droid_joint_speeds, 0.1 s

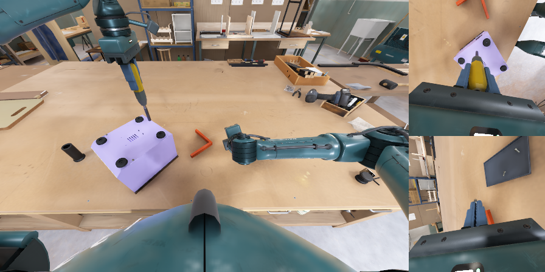R joints 72 37 -98 121 14 -86 -15, 500 -115 133, 80 -6 -59, -57 -34 -75, 2. L joints 112 36 -92 79 105 -104 -44, 513 209 355, 0 0 -100, -100 -3 0, 29. Torso joints 372. Base. Head 0 46. Camera 110 0 541, 69 0 -72, 0 -100 0

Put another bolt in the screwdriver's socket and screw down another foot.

[0.13, -0.02, -0.40, 0.26, -0.64, 0.21, -0.52, 1.00, 0.05, -0.02, 0.03, 0.34, 0.12, 0.04, 1.00, 1.00, 0.000, 0.000, 0.000, 0.00, 0.00, 0.00]
